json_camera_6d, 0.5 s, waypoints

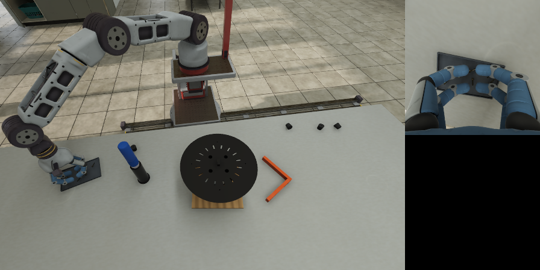R -490 156 709, 8 66 74, -79 50 -36, 10, tips 18 -13 131, 18 13 131, -18 13 131, -18 -13 131. Base. Camera 672, -3 -62 -78
{"arm": {"position": [-0.490, 0.156, 0.709], "rotation": [0.612, 0.556, -0.563, -0.787, 0.500, -0.362], "gripper": 0.010, "thumb": [0.018, -0.013, 0.131], "index": [0.018, 0.013, 0.131], "middle": [-0.018, 0.013, 0.131], "ring": [-0.018, -0.013, 0.131]}, "base": [0.000, 0.000, 0.000]}

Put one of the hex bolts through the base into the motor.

{"arm": {"position": [-0.477, 0.154, 0.704], "rotation": [0.453, 0.620, -0.641, -0.889, 0.372, -0.268], "gripper": 0.010, "thumb": [0.018, -0.013, 0.131], "index": [0.018, 0.013, 0.131], "middle": [-0.018, 0.013, 0.131], "ring": [-0.018, -0.013, 0.131]}, "base": [0.000, 0.000, 0.000]}
